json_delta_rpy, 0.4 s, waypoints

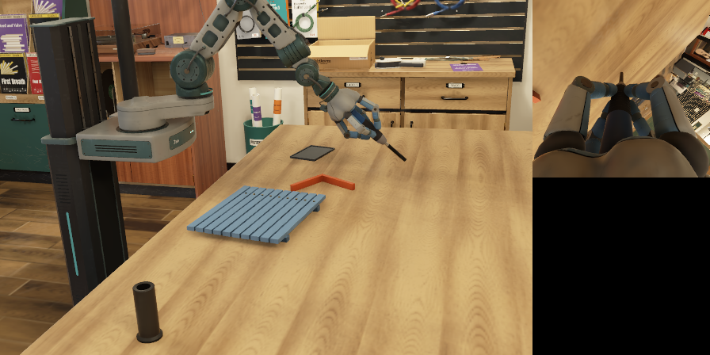R 721 185 901, 69 20 -70, 71 0 70, 24, tips 0 -22 155, 20 0 155, 0 21 155, -21 0 155. Base. Camera 994 -1666 1400, -30 90 -32, 95 30 -5

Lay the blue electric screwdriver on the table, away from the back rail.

{"arm": {"position": {"x": 31.1, "y": 63.8, "z": -41.5}, "rotation": {"roll": 25.7, "pitch": 1.1, "yaw": -15.7}, "grip": 0.06, "thumb": {"thumb_x": -1.0, "thumb_y": 18.8, "thumb_z": -10.6}, "index": {"index_x": -27.1, "index_y": 1.0, "index_z": -17.0}, "middle": {"middle_x": -5.0, "middle_y": -31.9, "middle_z": -21.0}, "ring": {"ring_x": 33.0, "ring_y": 1.0, "ring_z": -22.0}}, "base": {"forward": -0.1, "left": 0.1, "turn_left": 0.0}}
